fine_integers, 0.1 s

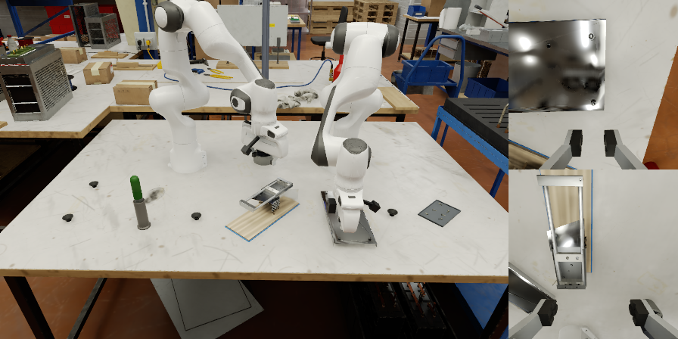R 335 -7 198, 0 -1 -100, -65 -76 0, 80. L 574 252 91, 0 0 -100, 100 -4 0, 24. Camera 1458 -22 805, -86 -1 -51, -2 100 0
33532,-731,19814,29421,-10887,45,8000,57396,25157,9129,-22591,-21812,9,2357

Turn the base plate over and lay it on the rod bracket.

33027,-343,19614,29371,-11131,12,8000,57585,25161,8428,-22248,-22245,-91,2357
